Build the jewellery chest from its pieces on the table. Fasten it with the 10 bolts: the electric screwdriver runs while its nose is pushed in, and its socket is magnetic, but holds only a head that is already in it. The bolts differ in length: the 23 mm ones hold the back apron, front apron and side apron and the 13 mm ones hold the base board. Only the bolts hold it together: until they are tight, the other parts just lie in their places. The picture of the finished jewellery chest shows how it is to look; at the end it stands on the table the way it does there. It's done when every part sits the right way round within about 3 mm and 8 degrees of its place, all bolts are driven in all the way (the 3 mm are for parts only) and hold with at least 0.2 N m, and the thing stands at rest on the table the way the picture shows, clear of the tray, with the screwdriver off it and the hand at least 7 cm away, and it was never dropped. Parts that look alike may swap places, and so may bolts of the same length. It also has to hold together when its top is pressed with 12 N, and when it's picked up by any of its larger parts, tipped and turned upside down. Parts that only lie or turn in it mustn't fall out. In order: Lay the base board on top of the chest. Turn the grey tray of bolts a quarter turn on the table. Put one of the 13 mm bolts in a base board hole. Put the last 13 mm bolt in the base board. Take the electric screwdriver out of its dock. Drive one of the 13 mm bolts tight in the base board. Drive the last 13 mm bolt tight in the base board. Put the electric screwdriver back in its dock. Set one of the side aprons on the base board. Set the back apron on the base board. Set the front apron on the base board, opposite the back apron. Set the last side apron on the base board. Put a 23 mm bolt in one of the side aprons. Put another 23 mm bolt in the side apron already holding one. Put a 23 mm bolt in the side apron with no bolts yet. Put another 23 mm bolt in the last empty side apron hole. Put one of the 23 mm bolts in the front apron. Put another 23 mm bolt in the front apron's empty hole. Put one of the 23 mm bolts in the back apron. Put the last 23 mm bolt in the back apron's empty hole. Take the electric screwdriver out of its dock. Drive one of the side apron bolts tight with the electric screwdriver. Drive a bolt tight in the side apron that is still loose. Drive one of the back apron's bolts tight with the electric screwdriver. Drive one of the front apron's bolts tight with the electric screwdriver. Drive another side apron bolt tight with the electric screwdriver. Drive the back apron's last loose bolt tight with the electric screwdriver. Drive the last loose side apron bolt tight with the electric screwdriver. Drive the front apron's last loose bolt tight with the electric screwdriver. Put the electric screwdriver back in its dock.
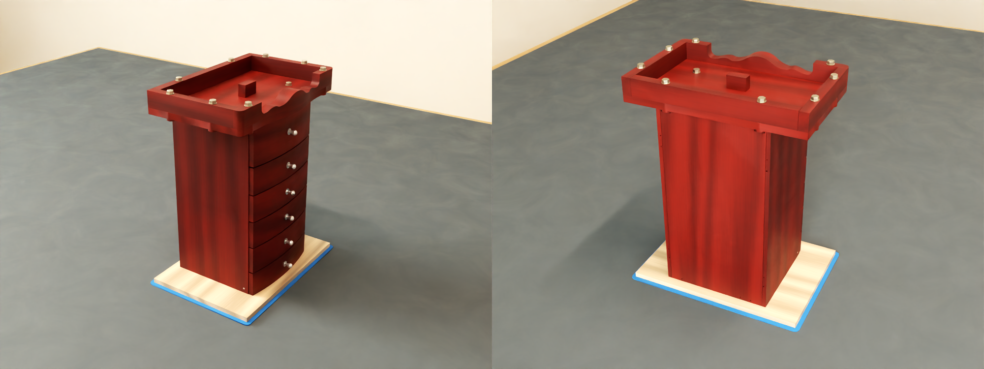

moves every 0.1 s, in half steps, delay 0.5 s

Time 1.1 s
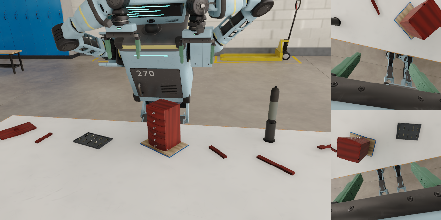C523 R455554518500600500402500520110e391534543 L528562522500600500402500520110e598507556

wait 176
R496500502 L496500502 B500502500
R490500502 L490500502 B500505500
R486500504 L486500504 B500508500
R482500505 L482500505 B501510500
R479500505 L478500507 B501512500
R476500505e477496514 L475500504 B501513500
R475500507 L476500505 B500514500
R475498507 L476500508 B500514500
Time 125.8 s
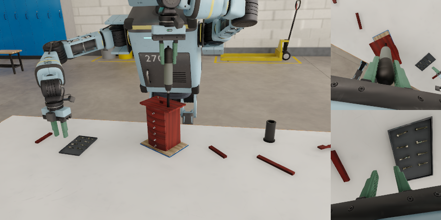C523 R382633505500600500594500467036e363556577 L499554487496600498401496484032e572514514

hold
hold
hold
L499508499
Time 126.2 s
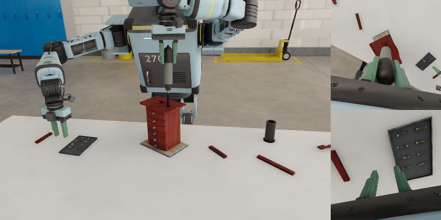C523 R382633505500600500594500467036e362557577 L499554487497600497401497485032e571520512

L500494497e502484504
Re500500500 L500478500e501464511
L500468506e502456515
L498466520e501464514
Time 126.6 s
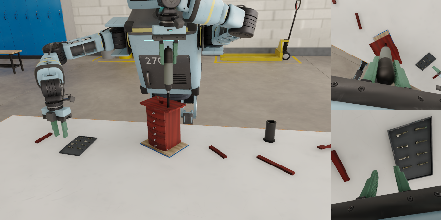C523 R382633505500600500594500467036e362558577 L499554487496600498401496485032e570524511

L489462542
L482486562
L474492576
L470496584e490480508
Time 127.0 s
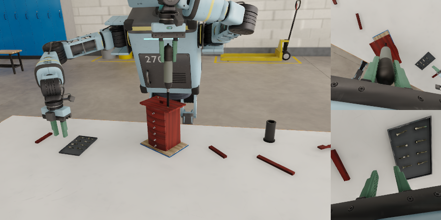C523 R382632504500600500594500467036e362557577 L499551486496600498401496485032e570520512

L468498574
L472502555
L480512531
L491518513
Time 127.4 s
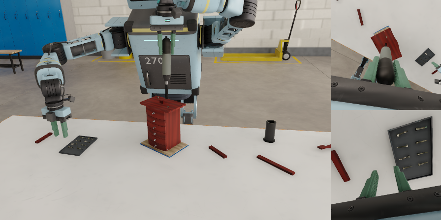C523 R382633505500600500594500467036e362558577 L497546495496600498401496485032e570514515

L497516503
L501512499
hold
hold
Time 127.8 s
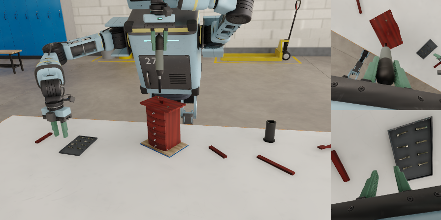C523 R382633505500600500594500467036e362558577 L490546511496600498401496485032e567511516

hold
hold
hold
hold
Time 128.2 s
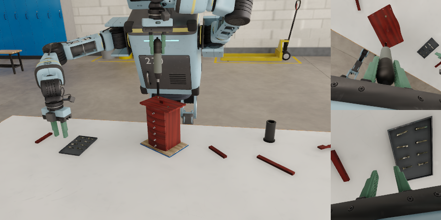C523 R382633505500600500594500467036e362558577 L489550512496600498401496485032e566512515

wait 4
L500500500
L500504500
L500508500
L500510500
L500512500
L500512500
L500510500
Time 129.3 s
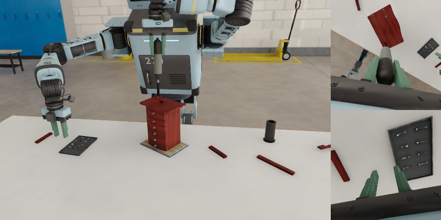C523 R382633505500600500594500467036e362558577 L489550512496600498401496485032e566512515

L500512500
hold
hold
L500510500
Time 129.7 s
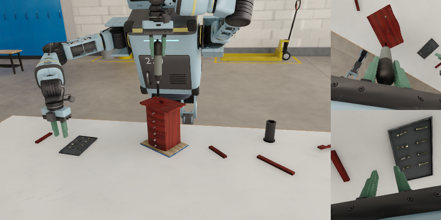C523 R382633505500600500594500467036e362558577 L489552512496600498401496485032e567513514

L500512500
hold
hold
L500510500
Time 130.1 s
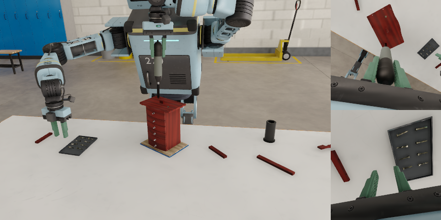C523 R382633505500600500594500467036e362558577 L489552512496600498401496485032e567514514

hold
L500510500
hold
hold
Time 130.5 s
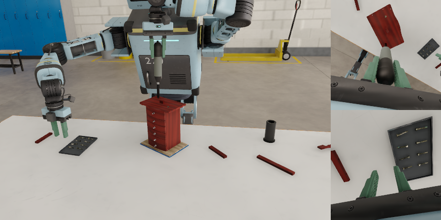C523 R382633505500600500594500467036e362558577 L489553512496600498401496485032e567514514

hold
hold
L499510499
hold
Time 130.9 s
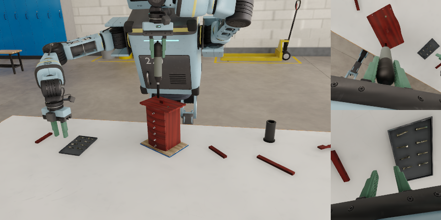C523 R382633505500600500594500467036e362558577 L489553512496600498401496485032e567514514

L499510499
hold
L499512499
hold
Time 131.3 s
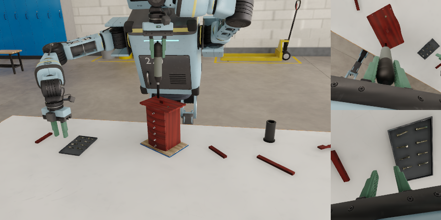C523 R382633505500600500594500467036e362558577 L489553512496600498401496485032e567514514

hold
hold
hold
hold
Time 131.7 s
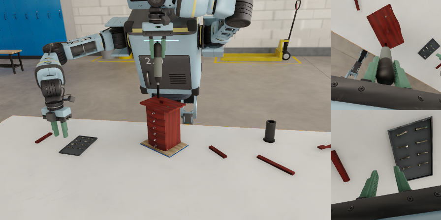C523 R382633505500600500594500467036e362558577 L489553512496600498401496485032e566514514

hold
hold
hold
L500510500
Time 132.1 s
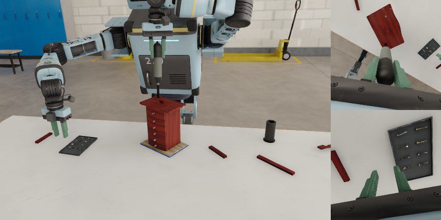C523 R382633505500600500594500467036e362558577 L489553512497600498401496485032e566514514

hold
L499512499
hold
hold
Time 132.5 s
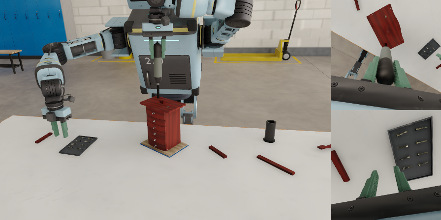C523 R382633505500600500594500467036e362558577 L489554512497600498401496485032e566514514

L500510500
hold
hold
L499510499
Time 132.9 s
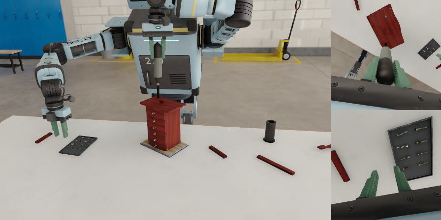C523 R382633505500600500594500467036e362558577 L489554512497600498401496485032e566514514

hold
L500512500
hold
hold
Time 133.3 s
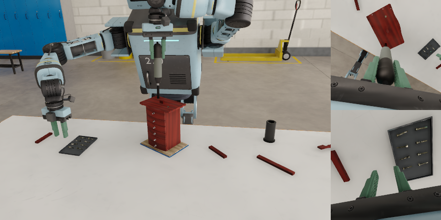C523 R382633505500600500594500467036e362558577 L489554512496600498401496485032e566514514

hold
hold
hold
Le468612463
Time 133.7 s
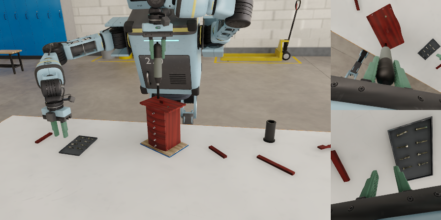C523 R382633505500600500594500467036e362558577 L489554512496600498401496485032e566514514

hold
hold
hold
hold
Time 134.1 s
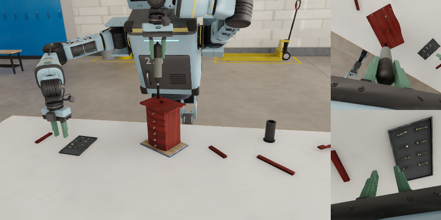C523 R382633505500600500594500467036e362558577 L489554512496600498401496485032e566514514

hold
hold
hold
hold
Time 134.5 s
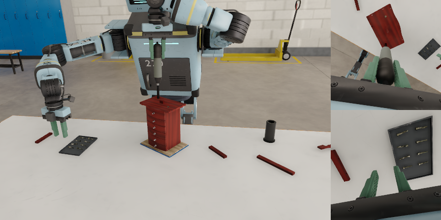C523 R382632505500600500594500467036e361560578 L489554512497600498401496485032e562528509

hold
L499506499
L499492499e503480506
L500476500e508460512
